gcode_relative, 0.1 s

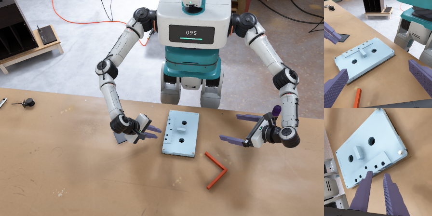R 486 -124 100, -39 46 -80, 62 -51 -59, 24. L 466 215 190, -43 -73 -53, -86 51 0, 128. Base. Camera 1151 72 1210, -59 -14 -80, -16 99 -5

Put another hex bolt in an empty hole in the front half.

T1 G91 G1 X-2.3 Y-7.5 Z-1.6 A1.5 B-1.4 C3.5 S23.6
